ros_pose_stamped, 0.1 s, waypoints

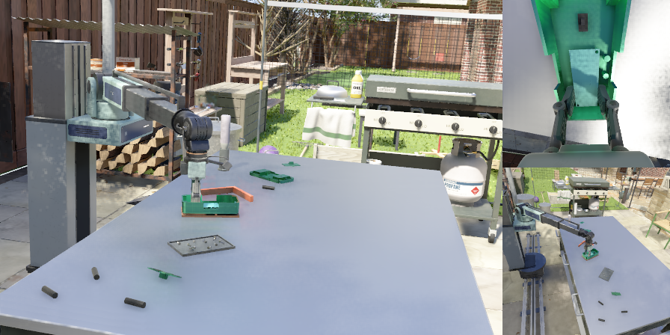R 637 -646 30, 0 0 -100, 36 -93 0, 38. Base. Camera 1167 -2313 555, -21 95 -23, 97 23 5
pose: {position: {x: 0.6366, y: -0.6455, z: 0.0296}, orientation: {x: -0.983, y: -0.186, z: -0.001, w: 0.002}}
gripper: {position: 0.0378}
base: {forward: 0.0000, left: 0.0000, turn_left: 0.000}

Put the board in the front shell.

pose: {position: {x: 0.6366, y: -0.6455, z: 0.0296}, orientation: {x: -0.983, y: -0.186, z: -0.003, w: -0.006}}
gripper: {position: 0.0529}
